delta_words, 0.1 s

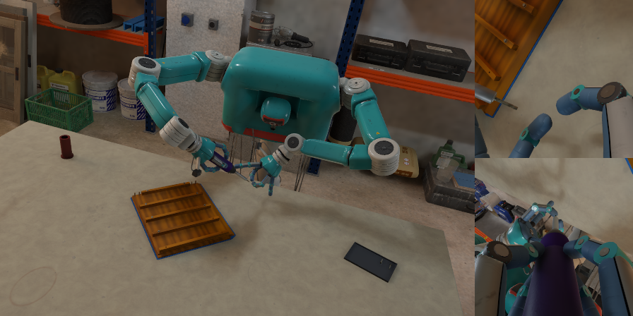R 28 701 1079, 67 65 35, -52 8 85, 29, tips 0 -21 123, 21 0 122, 0 22 122, -21 0 122. L 148 829 1160, -64 76 -13, -20 0 98, 11, tips 0 13 111, 97 0 108, 0 -12 111, -96 0 109. Base. Camera 915, 6 53 85, 99 -12 0

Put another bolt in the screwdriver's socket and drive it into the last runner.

R left 3 up 6 near 16 tipnear 1 cw 2 tipleft 5 close 15t501524486i466500477m506468480r531500481 L right 5 down 2 away 1 close 1t500500500i500500500m500500500r500500500 B500500500
